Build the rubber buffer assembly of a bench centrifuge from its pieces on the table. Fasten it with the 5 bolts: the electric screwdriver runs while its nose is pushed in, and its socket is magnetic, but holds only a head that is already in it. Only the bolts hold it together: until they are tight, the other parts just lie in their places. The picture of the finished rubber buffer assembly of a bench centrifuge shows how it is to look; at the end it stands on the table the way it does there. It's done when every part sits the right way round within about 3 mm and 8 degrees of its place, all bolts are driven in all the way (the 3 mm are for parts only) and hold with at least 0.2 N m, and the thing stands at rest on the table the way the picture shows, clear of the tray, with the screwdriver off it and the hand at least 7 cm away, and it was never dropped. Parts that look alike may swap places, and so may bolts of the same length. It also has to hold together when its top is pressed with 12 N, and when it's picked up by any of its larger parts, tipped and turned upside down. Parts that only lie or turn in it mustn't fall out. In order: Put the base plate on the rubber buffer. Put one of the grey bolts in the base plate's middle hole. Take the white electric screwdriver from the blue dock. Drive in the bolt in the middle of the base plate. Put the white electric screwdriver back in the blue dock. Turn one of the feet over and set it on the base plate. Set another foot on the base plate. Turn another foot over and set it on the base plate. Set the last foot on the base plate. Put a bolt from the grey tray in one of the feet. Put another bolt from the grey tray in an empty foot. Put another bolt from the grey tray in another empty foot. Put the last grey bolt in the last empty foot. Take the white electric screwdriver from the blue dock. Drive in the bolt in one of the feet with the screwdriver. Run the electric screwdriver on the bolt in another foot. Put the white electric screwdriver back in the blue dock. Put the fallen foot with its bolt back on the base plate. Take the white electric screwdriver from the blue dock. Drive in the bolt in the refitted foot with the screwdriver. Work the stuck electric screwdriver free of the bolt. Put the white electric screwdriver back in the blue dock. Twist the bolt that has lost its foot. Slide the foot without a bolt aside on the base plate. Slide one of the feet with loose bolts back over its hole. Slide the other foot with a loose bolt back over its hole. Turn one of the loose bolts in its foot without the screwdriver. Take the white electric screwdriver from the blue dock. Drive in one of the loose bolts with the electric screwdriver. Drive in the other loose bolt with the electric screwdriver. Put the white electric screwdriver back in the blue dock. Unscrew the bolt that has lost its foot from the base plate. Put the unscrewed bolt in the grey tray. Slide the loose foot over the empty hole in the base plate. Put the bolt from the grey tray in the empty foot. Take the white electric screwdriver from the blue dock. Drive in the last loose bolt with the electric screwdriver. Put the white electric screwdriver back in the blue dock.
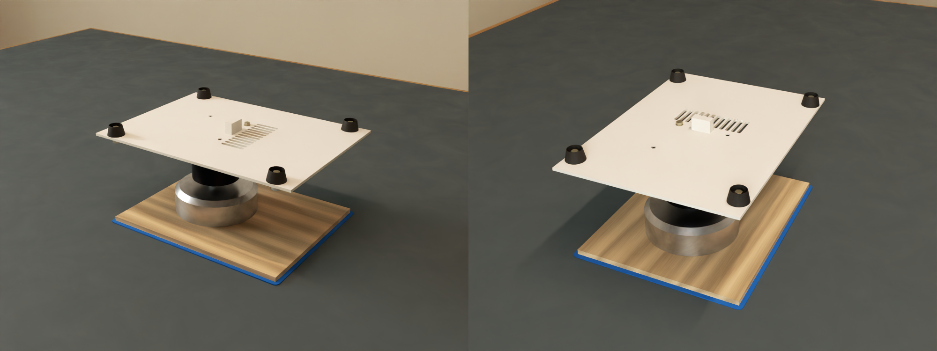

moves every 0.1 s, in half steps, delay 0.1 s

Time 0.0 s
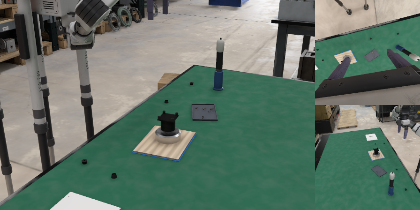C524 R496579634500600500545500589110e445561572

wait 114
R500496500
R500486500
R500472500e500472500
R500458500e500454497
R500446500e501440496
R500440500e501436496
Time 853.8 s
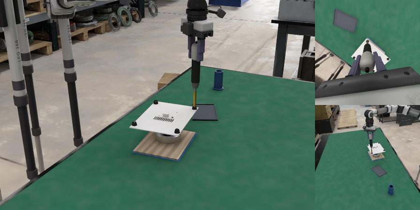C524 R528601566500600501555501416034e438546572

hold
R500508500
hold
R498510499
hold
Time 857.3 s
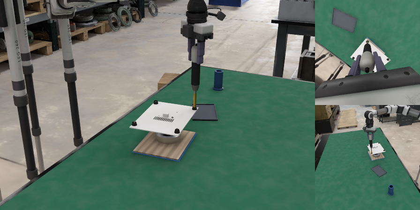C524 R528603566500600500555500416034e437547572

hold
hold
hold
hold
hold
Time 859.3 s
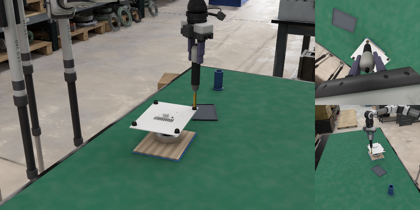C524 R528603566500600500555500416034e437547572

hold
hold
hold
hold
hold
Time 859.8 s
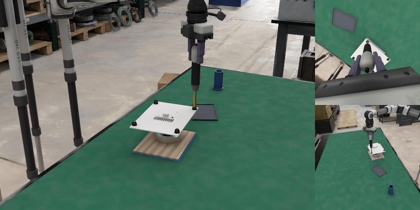C524 R528603566500600500555500416034e437547572

hold
hold
hold
hold
hold
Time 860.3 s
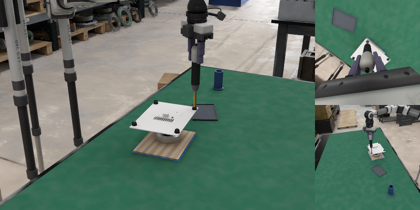C524 R528603566500600500555500416034e437547572

hold
hold
hold
hold
hold
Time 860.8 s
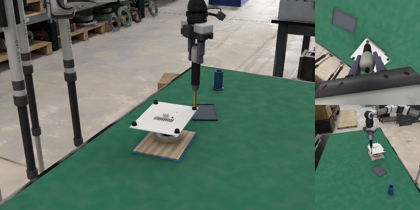C524 R528603566500600500555500416034e437547572

hold
hold
hold
hold
hold
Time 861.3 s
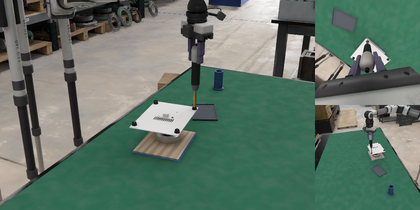C524 R528603566500600500555500416034e437547572

hold
hold
hold
hold
hold
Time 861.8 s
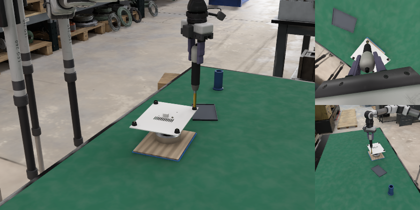C524 R528603566500600500555500416034e437547572

hold
hold
hold
hold
hold
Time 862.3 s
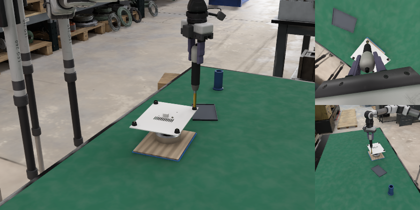C524 R528603566500600500555500416034e437547572

hold
hold
hold
hold
hold
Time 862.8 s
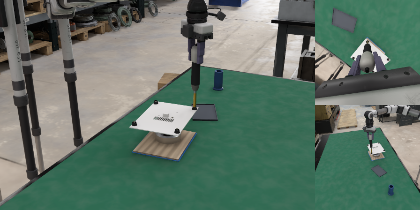C524 R528603566500600500555500416034e437547572

hold
hold
R502504501
R502500501
R499492502
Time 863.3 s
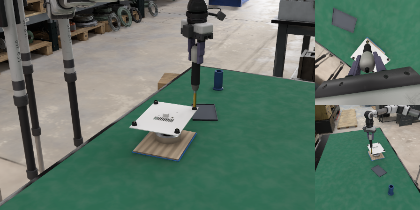C524 R528602566500600500555500416034e438547572

R495482496
R491466486
R481448463
R470432440
R462434418496500502490
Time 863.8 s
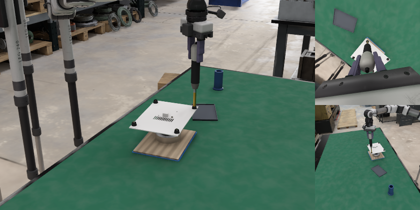C524 R526598561501600502555501416034e434545571

R460448404495500506490
R455462391495500506490
R447478387494500508466
R442486394
R447496407
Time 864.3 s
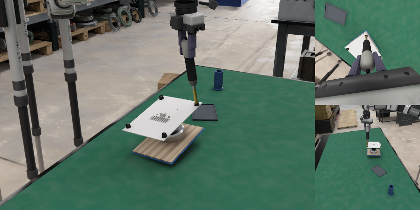C524 R517590537505600502555499416034e431545569

R459498429
R473492452
R485488476
hold
R494488501
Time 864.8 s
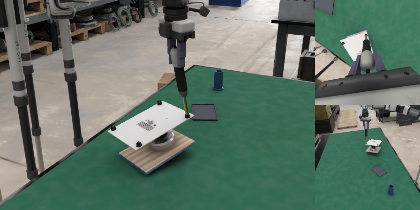C524 R511591522503600500554498416034e432547569

hold
hold
hold
hold
R493486502
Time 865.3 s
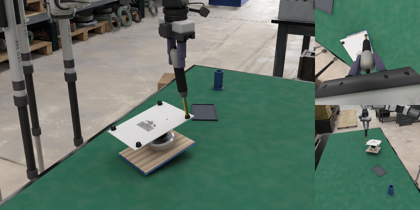C524 R511592522503600500554498416034e432547569

hold
hold
hold
hold
hold
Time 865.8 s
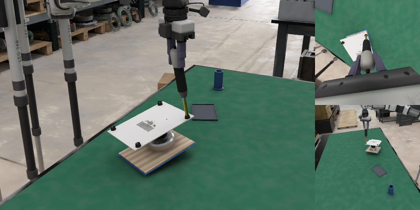C524 R511591522503600500554498416034e432547569

hold
hold
hold
hold
hold
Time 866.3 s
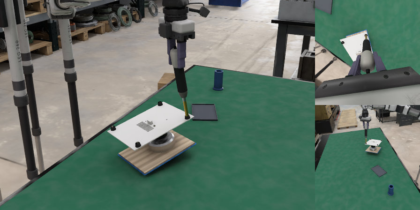C524 R511591522503600499554498416034e432547569

hold
hold
hold
hold
hold
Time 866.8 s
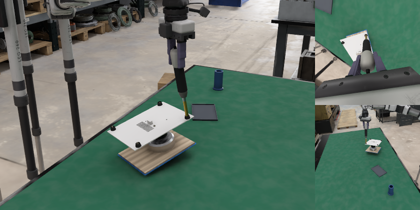C524 R511592522502600499554498416034e432546569

hold
hold
hold
hold
hold
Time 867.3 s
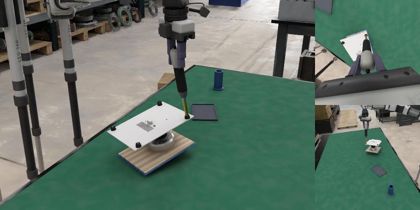C524 R511592522502600499554498416034e432547569

hold
hold
hold
hold
hold
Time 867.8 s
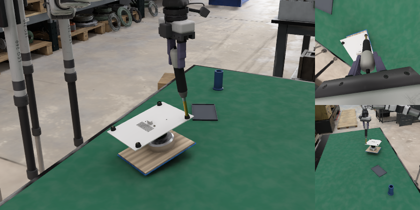C524 R511592522502600499554498416034e432547569

hold
hold
hold
hold
hold
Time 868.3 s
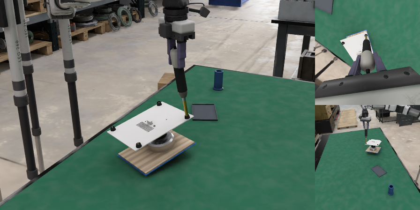C524 R511592522502600499554498416034e432547569

hold
hold
hold
hold
hold
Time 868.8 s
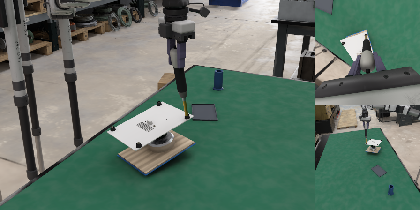C524 R511592522502600499554498416034e432547569

hold
hold
hold
hold
hold
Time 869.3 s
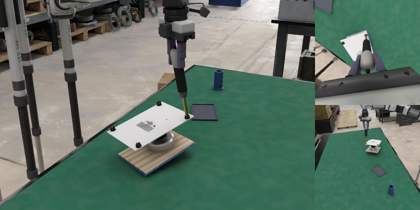C524 R511592522502600499554498416034e432547569

hold
hold
hold
hold
hold
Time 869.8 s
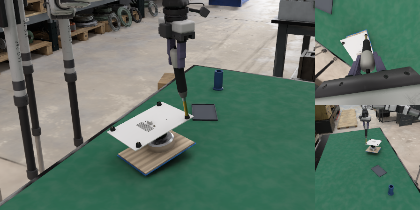C524 R511592522502600499554498416034e432547569

hold
hold
hold
hold
hold
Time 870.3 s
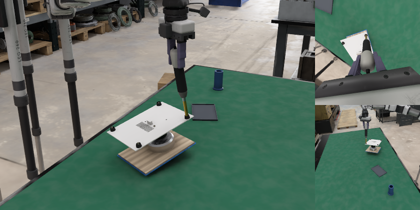C524 R511592522502600499554498416034e432547569

hold
hold
hold
hold
hold
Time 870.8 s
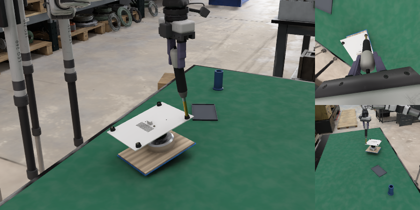C524 R511591522502600499554498416034e432547569

hold
hold
hold
hold
hold
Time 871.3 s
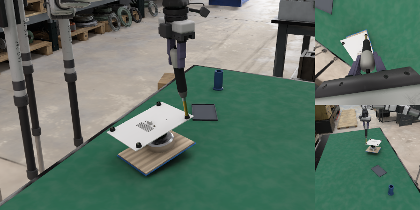C524 R511592522502600499554498416034e432547570

hold
hold
hold
hold
hold
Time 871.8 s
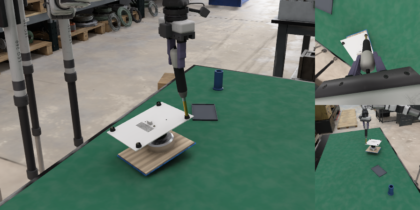C524 R511592522502600499554498416034e433547570

hold
hold
hold
hold
hold
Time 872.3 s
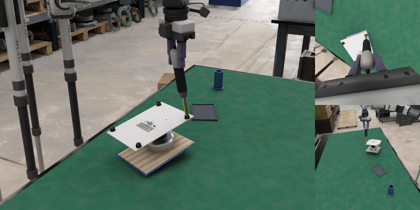C524 R510591522502600500554499416034e433547570

hold
hold
hold
hold
hold
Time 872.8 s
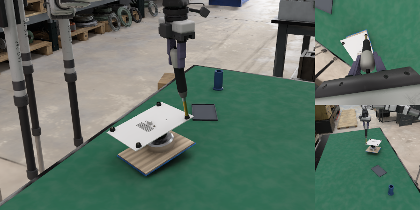C524 R511592522502600499554498416034e432547569

hold
hold
hold
hold
hold
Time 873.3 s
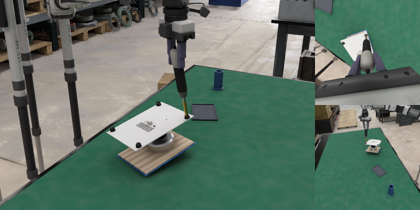C524 R511592522502600499554498416034e433547570

hold
hold
hold
hold
hold
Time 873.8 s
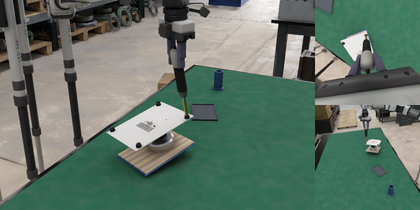C524 R511591522502600499554498416034e433547570

hold
hold
hold
hold
hold
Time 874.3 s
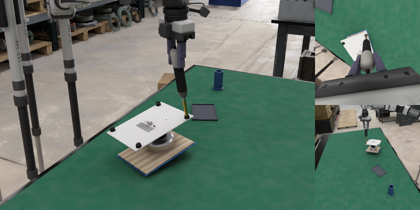C524 R511592522502600499554498416034e433547570

hold
hold
hold
hold
hold
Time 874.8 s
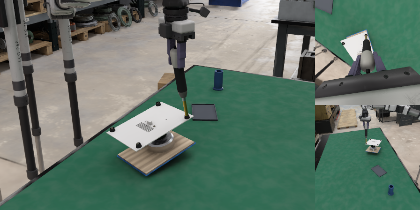C524 R511592522502600499554498416034e432547570

hold
hold
hold
hold
hold
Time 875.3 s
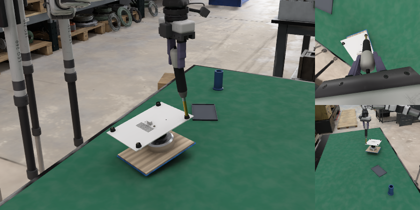C524 R511592522502600499554498416034e433547570

hold
hold
hold
hold
hold
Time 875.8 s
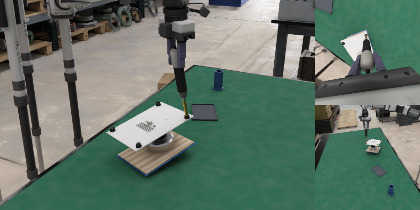C524 R511592522502600499554498416034e433547570

hold
hold
hold
hold
hold
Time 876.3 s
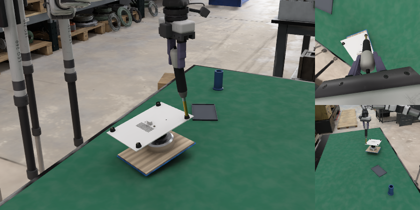C524 R510591522502600500554499416034e433547570

hold
hold
hold
hold
hold
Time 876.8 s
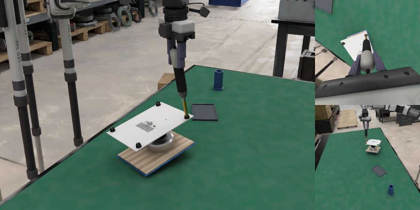C524 R510591522502600500554499416034e433547570

hold
hold
hold
hold
hold
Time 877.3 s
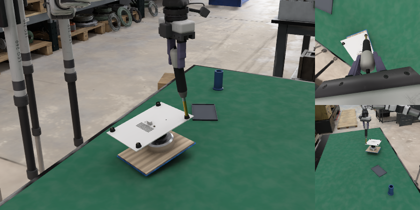C524 R511591522502600499554498416034e433547570

hold
hold
R496488505
R498490506
R502492507501500508500
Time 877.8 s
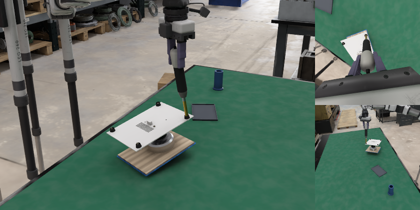C524 R511592522502600499554498416034e433547570

R505494506500500510500
R507496508500500510500
R508496509500498510500
R508498509499498512500
R510498510497500510500
